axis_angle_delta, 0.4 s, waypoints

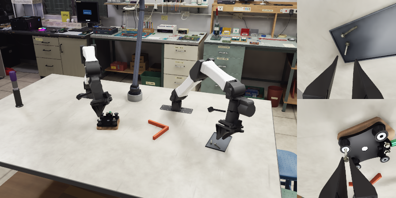R 418 -38 84, -1 30 -95, -100 -9 -2, 11. L 389 598 54, 28 -8 -96, -69 68 -26, 34. Camera 1578 656 777, -86 -30 -41, -33 94 -1

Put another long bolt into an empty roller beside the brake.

right position: 0.1 0.0 -0.2; rotation: -0.08 -0.13 0.99 1.3; gripper: 0.7
left position: 0.0 0.0 0.0; gripper: 3.3
